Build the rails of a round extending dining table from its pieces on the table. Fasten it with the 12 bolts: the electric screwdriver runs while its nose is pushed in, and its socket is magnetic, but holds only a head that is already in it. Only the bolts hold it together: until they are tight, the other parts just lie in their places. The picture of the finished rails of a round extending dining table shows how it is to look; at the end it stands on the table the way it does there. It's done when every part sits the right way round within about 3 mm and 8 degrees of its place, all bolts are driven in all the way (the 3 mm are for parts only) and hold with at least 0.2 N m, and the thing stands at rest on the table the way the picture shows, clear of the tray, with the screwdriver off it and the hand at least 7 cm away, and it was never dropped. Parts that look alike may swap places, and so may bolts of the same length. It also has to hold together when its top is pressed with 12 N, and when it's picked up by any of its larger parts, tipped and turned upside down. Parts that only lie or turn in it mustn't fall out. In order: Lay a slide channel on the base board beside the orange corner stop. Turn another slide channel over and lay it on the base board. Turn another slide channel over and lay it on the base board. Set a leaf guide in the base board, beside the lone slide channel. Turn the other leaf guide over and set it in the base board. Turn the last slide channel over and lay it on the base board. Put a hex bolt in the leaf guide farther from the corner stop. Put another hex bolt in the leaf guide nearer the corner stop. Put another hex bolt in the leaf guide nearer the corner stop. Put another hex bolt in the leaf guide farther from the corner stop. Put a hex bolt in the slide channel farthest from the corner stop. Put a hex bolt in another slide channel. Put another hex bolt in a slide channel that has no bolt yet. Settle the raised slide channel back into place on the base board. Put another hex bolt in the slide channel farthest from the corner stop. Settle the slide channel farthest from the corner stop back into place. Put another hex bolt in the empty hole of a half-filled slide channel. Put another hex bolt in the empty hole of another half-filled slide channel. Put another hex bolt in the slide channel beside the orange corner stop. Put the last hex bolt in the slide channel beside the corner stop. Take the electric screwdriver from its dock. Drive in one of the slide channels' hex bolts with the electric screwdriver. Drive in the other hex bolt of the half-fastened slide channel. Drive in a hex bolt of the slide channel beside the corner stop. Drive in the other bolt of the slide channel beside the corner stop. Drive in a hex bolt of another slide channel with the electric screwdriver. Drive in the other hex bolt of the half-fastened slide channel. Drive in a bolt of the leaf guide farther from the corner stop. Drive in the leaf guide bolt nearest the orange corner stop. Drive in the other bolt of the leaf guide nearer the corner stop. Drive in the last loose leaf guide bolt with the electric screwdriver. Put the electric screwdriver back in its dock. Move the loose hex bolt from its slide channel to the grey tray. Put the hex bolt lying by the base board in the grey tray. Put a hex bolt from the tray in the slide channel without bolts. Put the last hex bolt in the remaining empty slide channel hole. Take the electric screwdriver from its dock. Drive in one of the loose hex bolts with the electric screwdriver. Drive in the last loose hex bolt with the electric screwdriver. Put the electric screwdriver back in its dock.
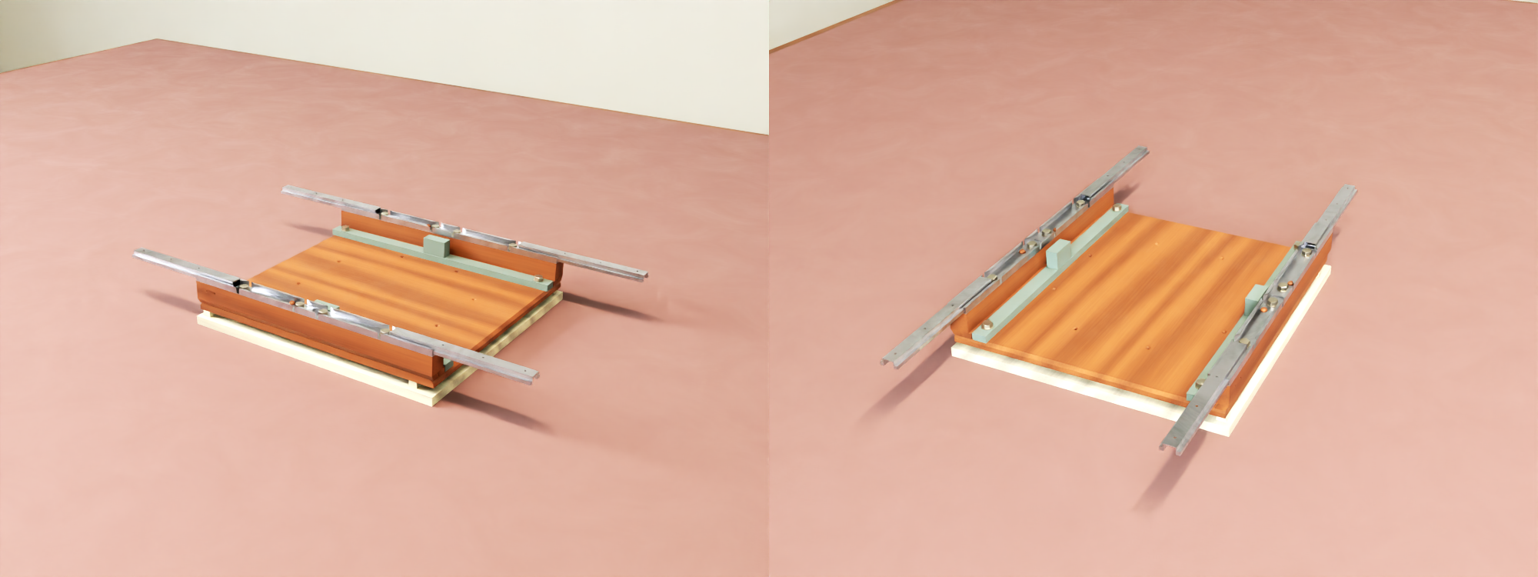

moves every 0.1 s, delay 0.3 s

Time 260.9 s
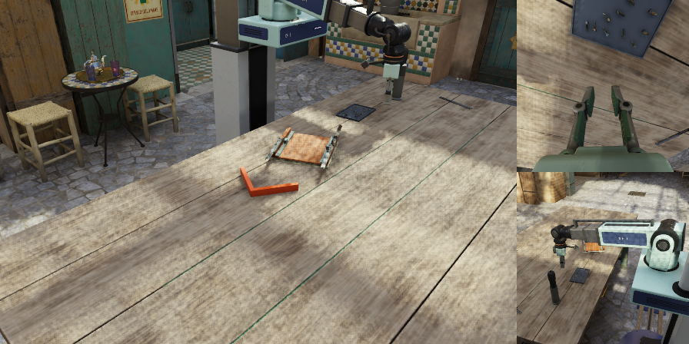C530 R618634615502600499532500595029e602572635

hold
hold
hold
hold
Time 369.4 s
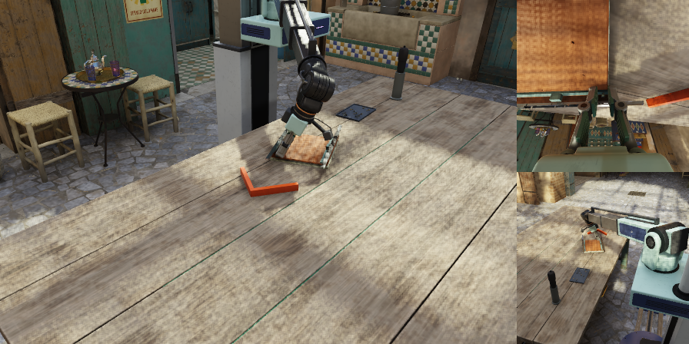C530 R518645534461591514467500406017e539588550

R519465524498493491500
R529476536496490487500
R535488544496487483500
R539498548496486482500
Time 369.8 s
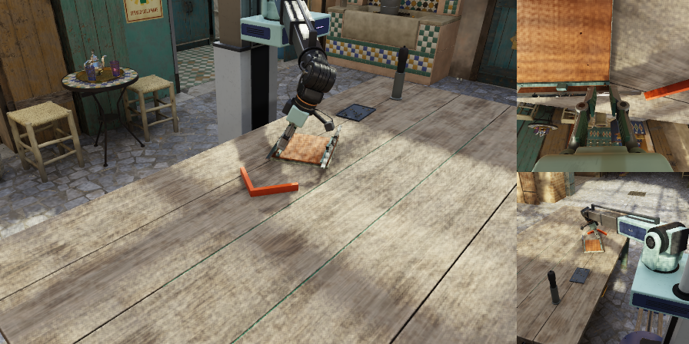C530 R520637535462592513469501405022e539582551

R540500549497485481500
R541501549498485481500
R541501548499485480500
R540501549500485480500
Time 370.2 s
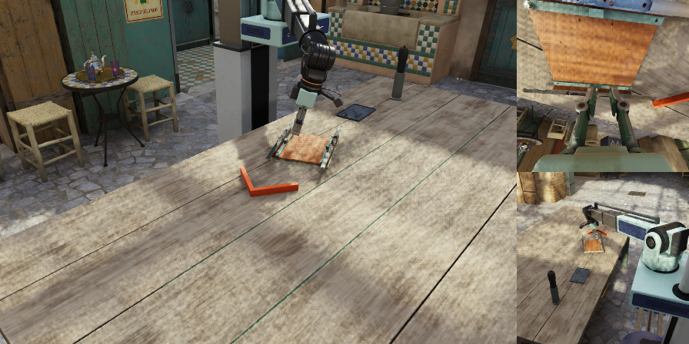C530 R531633549478598504483500401022e541574569

R540500550500486480500
R540500551501486480500
R540500551502485480500
R540500551503485480500
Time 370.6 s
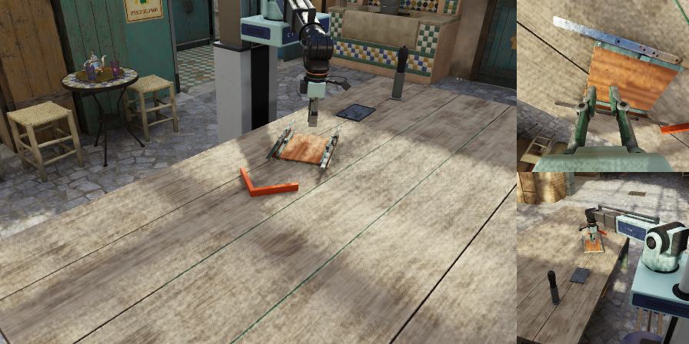C530 R544633565500600501501501400022e542572588

R540500551504485480500
R540499551505485481500
R540499551505485481500
R540498551506485481500
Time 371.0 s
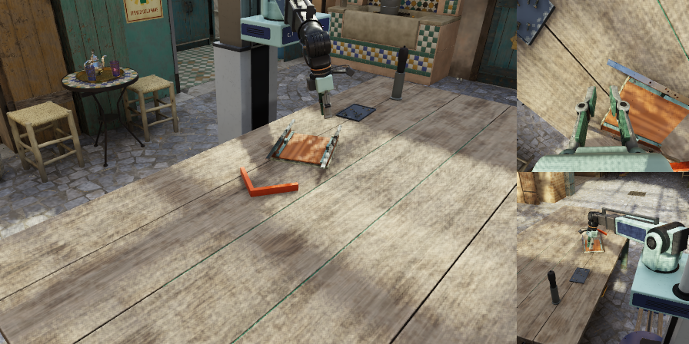C530 R559633584524597505519500402022e542573606

R540499551507485481500
R540499550508485481500
R539499551509485482500
R539499551510485482500
